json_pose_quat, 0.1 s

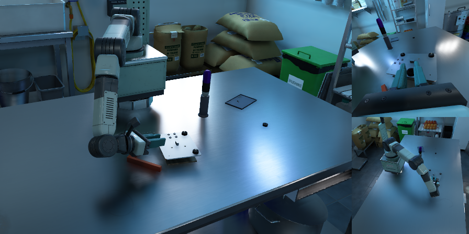R 484 -112 79, -12 97 -21, 99 13 0, 22. Camera 1450 -645 749, -75 47 -46, 50 86 6
{"arm": {"position": [0.484, -0.112, 0.079], "rotation": [0.472, -0.515, -0.584, -0.415], "gripper": 0.022}}

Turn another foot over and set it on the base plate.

{"arm": {"position": [0.490, -0.107, 0.076], "rotation": [0.482, -0.506, -0.579, -0.420], "gripper": 0.016}}
